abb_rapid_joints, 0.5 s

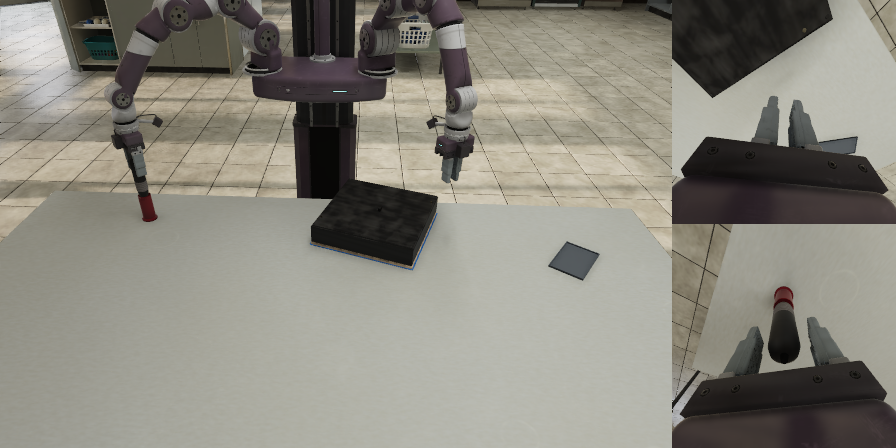R joints 49 42 43 57 0 38 -1, 366 -536 184, 0 -1 -100, 74 67 0, 60. L joints 30 38 28 86 0 27 0, 421 396 213, 0 0 -100, -50 87 0, 18. Torso joints 840. Base. Camera 1644 138 877, -82 -4 -56, -5 100 0
T_ROB_R: MoveAbsJ [48.6,42.0,42.8,57.5,-0.1,37.5,-0.8], vmax, fine, tool0;
T_ROB_R: g_MoveTo 59.9;
T_ROB_L: MoveAbsJ [30.0,38.1,27.9,86.4,0.0,27.5,-0.3], vmax, fine, tool0;
T_ROB_L: g_MoveTo 18.0;
Set_torso [840.4];
Set_base [0.0,0.0,0.0];

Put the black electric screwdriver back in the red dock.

T_ROB_R: MoveAbsJ [48.6,33.2,40.9,61.9,-0.1,43.8,-0.8], vmax, fine, tool0;
Set_base [0.0,-0.2,0.0];
